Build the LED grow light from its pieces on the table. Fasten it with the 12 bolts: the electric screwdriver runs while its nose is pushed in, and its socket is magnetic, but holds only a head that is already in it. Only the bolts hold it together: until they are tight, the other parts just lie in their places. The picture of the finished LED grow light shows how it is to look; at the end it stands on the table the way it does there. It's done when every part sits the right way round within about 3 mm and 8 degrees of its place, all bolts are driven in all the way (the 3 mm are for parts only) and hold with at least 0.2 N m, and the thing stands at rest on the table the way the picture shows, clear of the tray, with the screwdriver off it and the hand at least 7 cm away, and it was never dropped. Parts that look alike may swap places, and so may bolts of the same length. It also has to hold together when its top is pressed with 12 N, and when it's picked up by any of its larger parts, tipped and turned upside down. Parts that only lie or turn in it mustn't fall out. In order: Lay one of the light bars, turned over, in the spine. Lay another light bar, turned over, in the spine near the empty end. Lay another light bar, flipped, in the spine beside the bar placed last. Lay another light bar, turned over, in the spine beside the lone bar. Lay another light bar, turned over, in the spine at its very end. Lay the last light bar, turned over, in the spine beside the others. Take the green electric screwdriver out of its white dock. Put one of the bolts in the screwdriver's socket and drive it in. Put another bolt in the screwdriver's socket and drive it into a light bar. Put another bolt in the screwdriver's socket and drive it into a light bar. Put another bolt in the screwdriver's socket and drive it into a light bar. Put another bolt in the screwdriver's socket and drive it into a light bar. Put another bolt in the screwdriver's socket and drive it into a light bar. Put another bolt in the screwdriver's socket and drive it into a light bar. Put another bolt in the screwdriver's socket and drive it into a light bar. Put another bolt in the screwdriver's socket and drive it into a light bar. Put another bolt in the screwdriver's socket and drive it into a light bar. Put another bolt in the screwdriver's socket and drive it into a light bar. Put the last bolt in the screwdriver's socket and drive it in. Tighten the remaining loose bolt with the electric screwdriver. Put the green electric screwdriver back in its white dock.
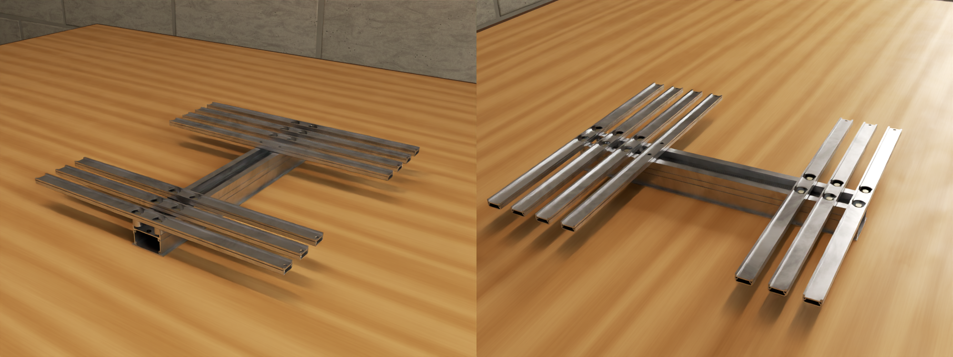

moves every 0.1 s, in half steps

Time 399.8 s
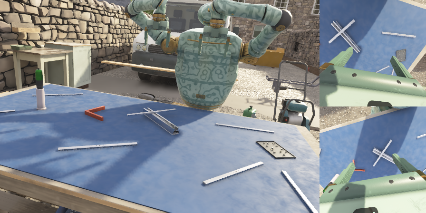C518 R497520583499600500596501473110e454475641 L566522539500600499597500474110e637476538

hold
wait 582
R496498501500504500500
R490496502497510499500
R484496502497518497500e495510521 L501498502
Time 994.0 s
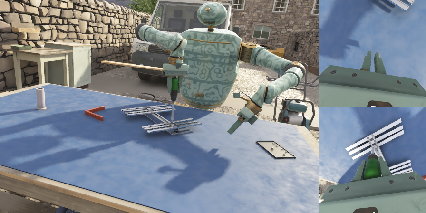C518 R522566518506600496405504468035e479504579 L590598486452588503550524583011e666532532

L614502469485528467500
L614504469486530469500
L614502467488530468500
L616502466490530468500
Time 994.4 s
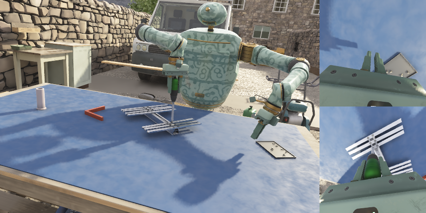C518 R522567518506600496405504468035e479504579 L611599480471596502569520570011e670526533

L614502469491530467500
L611504470492528469500
L591510475496524474500
L567520480498518479500
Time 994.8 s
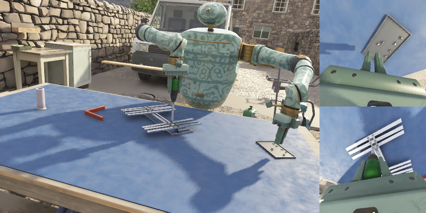C518 R522567518506600496405504468035e479504579 L634600473493600500585507553011e671524533

L541532489499512487500
L518538495498504494500
L504530500
L503516501
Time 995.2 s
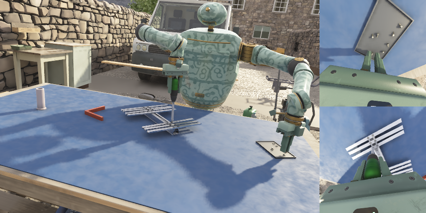C518 R522567518506600496405504468035e479504579 L642607471500600499588500547011e668527532

L500504500
L500500500
hold
hold
hold
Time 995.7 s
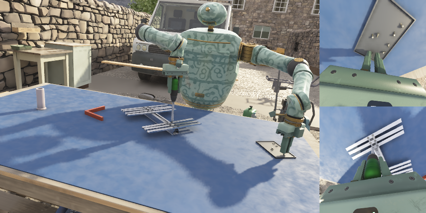C518 R522567518506600496405504468035e479504579 L642608471500600499588500547011e668527532

hold
hold
hold
hold
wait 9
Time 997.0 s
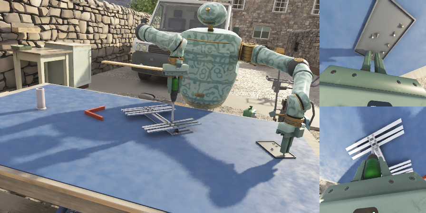C518 R522567518506600496405504468035e479504579 L642608471500600499588500547011e668527532

hold
hold
hold
hold
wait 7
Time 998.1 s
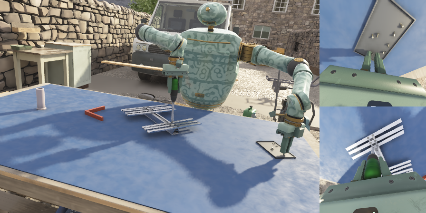C518 R522567518506600496405504468035e479504579 L642608471500600499588500547011e668527532

hold
hold
hold
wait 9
R501498502
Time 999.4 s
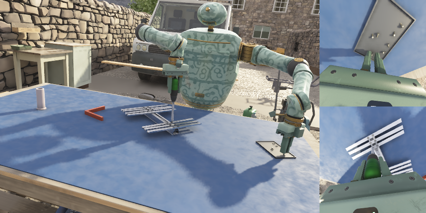C518 R522567518506600496405504468035e479504579 L642608471500600499588500547011e668527532

R501504502 L501500502500502500500
R501508502 L501502502
R500506500501500502500 L498506501
L498508501500502500500
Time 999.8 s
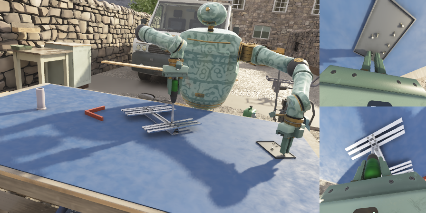C518 R522568518505600496405504468035e479505578 L642609471500600499589500546011e668528532

R502498499 L500510500
L500508500
R502498499501500502500
L499500503
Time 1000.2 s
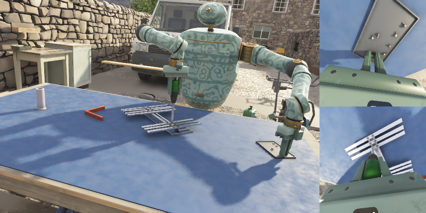C518 R523568517505600496405503468035e480505578 L641611470500600499589500545011e667529532

R502500499
R502502499501500502500 L501500502500502500503
hold
R502502499 L500500500500500500493
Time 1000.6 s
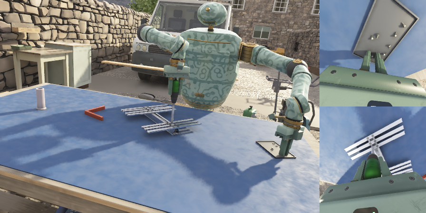C518 R523568517503600497405502468035e481504577 L642611471500600499590500544014e667529532

R502504499502500499500
R502504499 L500498500500500500488
R503504501500500500500
R503502503
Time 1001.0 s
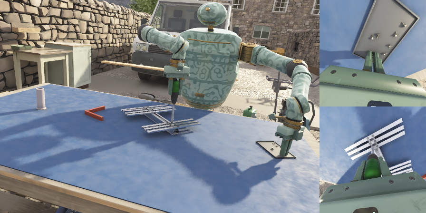C518 R523569517503600498405502468035e482504577 L642611470500600499590500545006e667529532

R501504504500500500500
R498504501502500499500
R499504498
R500502496503500501500
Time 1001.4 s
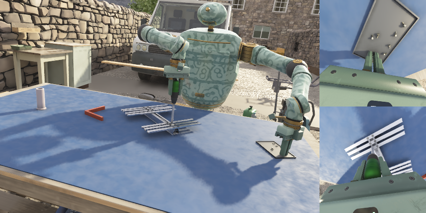C518 R523569517503600499405502468035e482504577 L641611470500600499589500545006e667529532

R503504497
R502504499501500502500
R503504501
hold
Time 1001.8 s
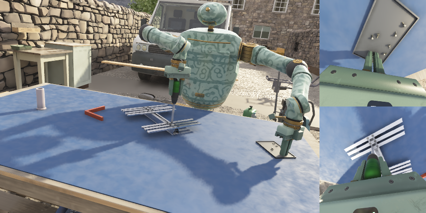C518 R524569516502600500405501468035e484504576 L641611470500600499590500545006e667529532

R500504500500500500500
hold
hold
R501504502
hold
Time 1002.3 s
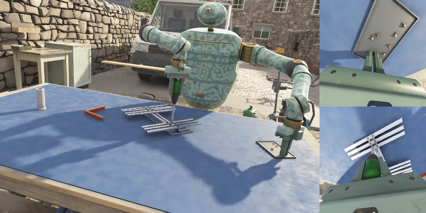C518 R524569516502600500405501468035e484504576 L641611470500600499589500545006e667529532

hold
hold
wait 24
R500502500
R500496500 L500496500
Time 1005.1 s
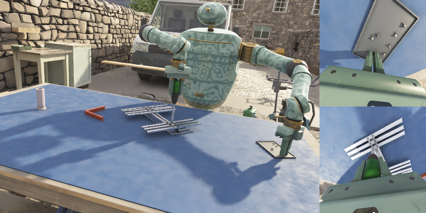C518 R524568516502600500405502468035e484504576 L641611470500600499589500545006e667529532

R500492500 L500492500
L499486503
L500484504500494500500
R501498504 L498488505500482500500
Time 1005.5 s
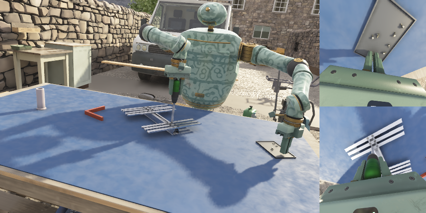C518 R524568516502600500405502468035e484504576 L641608471500600499588500548006e668528532

L497496510500468500500
R501500502 L498498511500454500500e510492503
L499500513500450500500
R501498502 L498502511500460500500
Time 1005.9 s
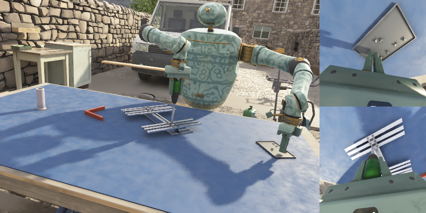C518 R524568516502600500405501468035e484504576 L640608473501600499568500573006e670527533

R501500502 L498504507500474500500
L500510504
R500502500 L501512502
L500508500
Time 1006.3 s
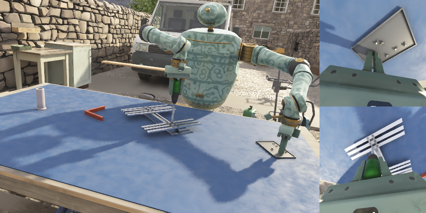C518 R524568516502600500405502468035e484504576 L640611474501600500562500578006e670528533

R501502502 L500504500
R503504503
L501500502500500500514
R500504504 L501498502500500500507
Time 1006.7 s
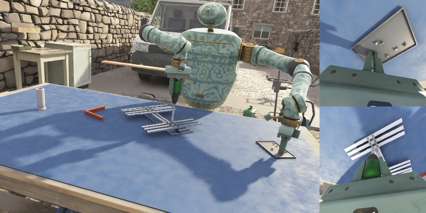C518 R524569516501600500405501468035e484504576 L640611474501600500562500578006e670528533

R497504503
R496504501 L500498500
R497504499
R501504497
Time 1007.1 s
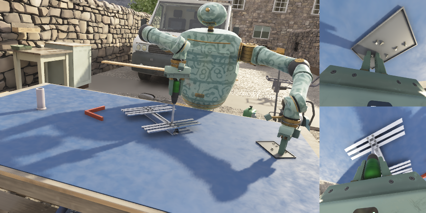C518 R524569516502600500405502468035e483504576 L640611474501600500562500578013e670528533

R504504499 L503498497
R503502501 L509498495
R501504502 L510498492
L510500492
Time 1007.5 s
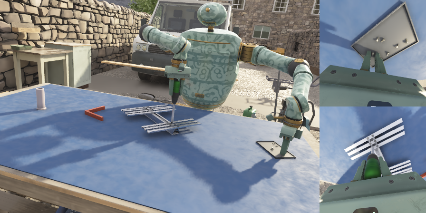C518 R524569516501600500405501468035e484504575 L642611472501600500562500578013e669528533

L508502493
L507502495
hold
hold
hold
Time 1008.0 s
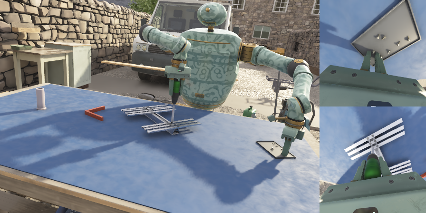C518 R524569516501600500405501468035e484504575 L643611471501600500562500578013e669529532

hold
hold
hold
hold
hold
hold
L500500500
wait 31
R501502502
R501496502
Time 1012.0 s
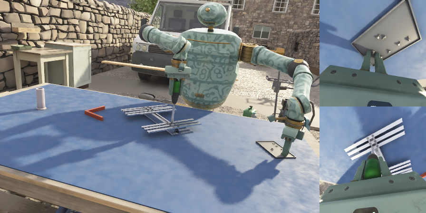C518 R524568516501600500405501468035e484504576 L643611471501600500562500578013e669529532

R500492500
R500492500
R501494502
hold
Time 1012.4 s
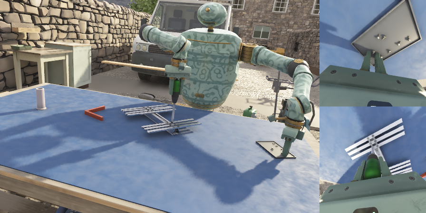C518 R524568516502600500405502468035e484504576 L643611471501600500562500578013e669529532

R499500503
hold
R501500502
hold
R501500502
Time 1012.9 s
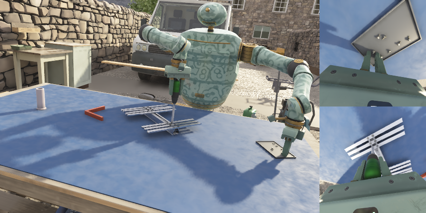C518 R524568516502600500405502468035e484504576 L643611471501600500562500578013e669529532

hold
R500500500
hold
R501500502
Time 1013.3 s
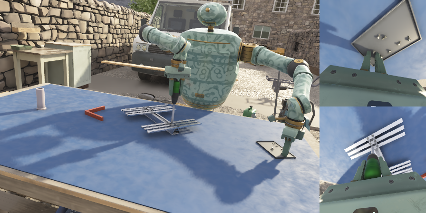C518 R524569516502600500405502468035e484505576 L643611471501600500562500578013e669529532

R499500503
R497498503
R498498501
hold
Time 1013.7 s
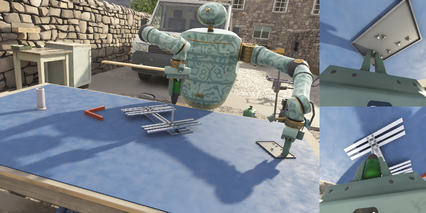C518 R523569516502600500405502468035e483505576 L643611471501600500562500578013e669529532

R504498499
R504498500
R503498503
R500498506
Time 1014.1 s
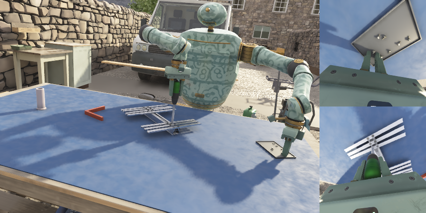C518 R524569516501600500405501468035e484505575 L643611471501600500562500578013e669529532

hold
R496498501
R497500499
R500500500
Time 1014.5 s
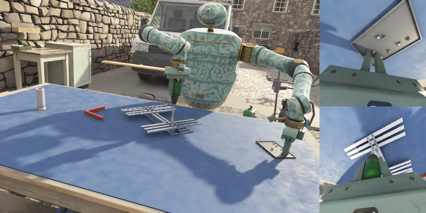C518 R524569516502600500405502468035e483505576 L643611471501600500562500578013e669529532

hold
hold
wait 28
L500498500500500500495
R500502500
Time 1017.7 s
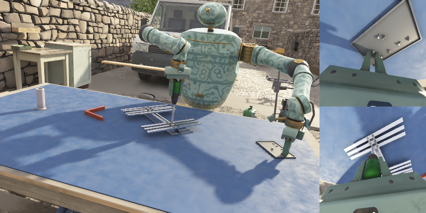C518 R524569516502600500405502468035e484505576 L643611471501600500562500578013e669529532

R500504500
R500508500
R500510500
hold
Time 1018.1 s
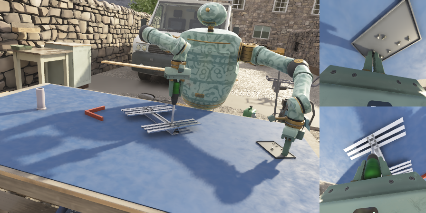C518 R524570516502600500405502468035e484505575 L643611471501600500562500578006e668529532

L501500502500500500494
hold
hold
hold
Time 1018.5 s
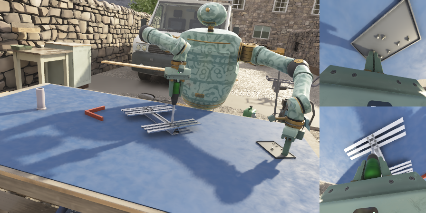C518 R524570516502600500405502468035e484505575 L643611472501600500562500578002e669529532

hold
R500506500 L500494500
L500488500
L498470501
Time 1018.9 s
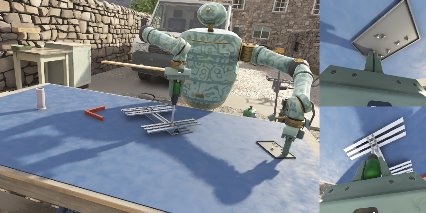C518 R524570516502600500405502468035e484505575 L643610472501600499562500578002e669528532

L494452502500498500500
L479442506500496504500
L460444513502494510500
R500502500 L431458520503490518500
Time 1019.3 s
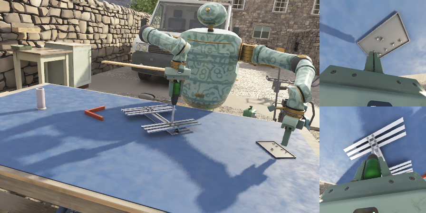C518 R524570516501600500405501468035e484505575 L639599473497600499560502580002e672523534

R500498500 L408478527506486526500
L394492530505484528500
L390496532505484530500
L386498533508484531500
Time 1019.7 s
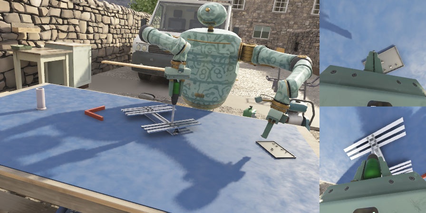C518 R524570516502600500405502468035e484505575 L618596479478598501550510586002e671524533

L386498533508484531500
L384498534508484531500
L386498533510484531500
L386498533510484531500
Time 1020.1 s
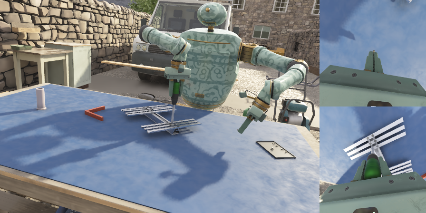C518 R524570516501600500405502468035e484505575 L594596486457590504537514592002e667530532

L386498533510484531500e469526493
L390496532512486530500
L389494534512486530500
L389496534512488530500
